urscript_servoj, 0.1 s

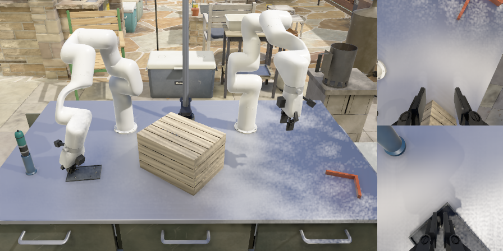R joints -24 16 6 133 -35 43 -46, 435 -512 32, -21 -31 -93, -83 56 0, 10. L joints 1 -24 -15 136 -7 67 -91, 401 431 249, 0 0 -100, 98 17 0, 50. Camera 1581 5 976, -85 1 -53, 1 100 0
servoj([-0.4249, 0.2792, 0.1133, 2.3273, -0.6097, 0.7464, -0.7943]) # right
rq_move(225) # right
servoj([0.0145, -0.4170, -0.2652, 2.3716, -0.1135, 1.1764, -1.5814]) # left
rq_move(111) # left

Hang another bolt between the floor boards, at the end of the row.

servoj([-0.4259, 0.2826, 0.1116, 2.3262, -0.6120, 0.7437, -0.7942]) # right
rq_move(240) # right
